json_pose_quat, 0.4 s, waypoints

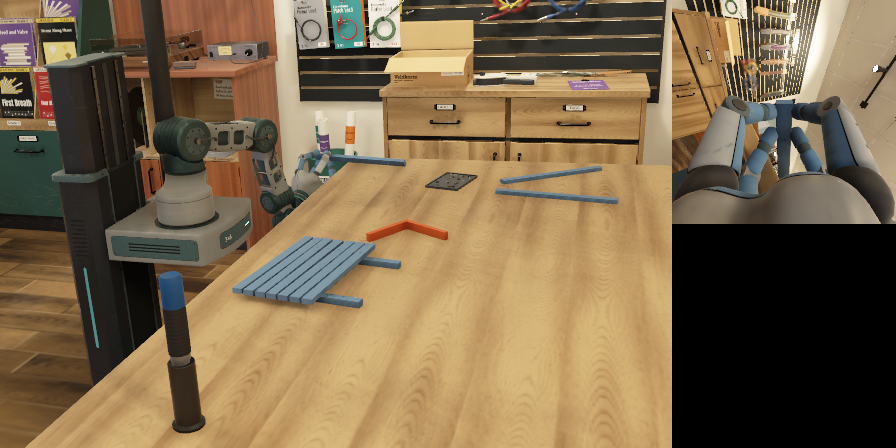R 193 666 777, 19 83 52, 61 -52 60, 29, tips 0 -24 157, 24 0 157, 0 24 157, -24 0 157. Base. Camera 994 -1667 1400, -30 90 -32, 95 30 -5
{"arm": {"position": [0.193, 0.666, 0.777], "rotation": [0.243, -0.236, -0.428, -0.838], "gripper": 0.029, "thumb": [0.000, -0.024, 0.157], "index": [0.024, 0.000, 0.157], "middle": [0.000, 0.024, 0.157], "ring": [-0.024, 0.000, 0.157]}, "base": [0.000, 0.000, 0.000]}

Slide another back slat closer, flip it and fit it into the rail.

{"arm": {"position": [0.193, 0.665, 0.768], "rotation": [0.249, -0.209, -0.379, -0.866], "gripper": 0.015, "thumb": [0.000, -0.015, 0.153], "index": [0.007, 0.000, 0.149], "middle": [0.000, 0.009, 0.150], "ring": [-0.007, 0.000, 0.150]}}
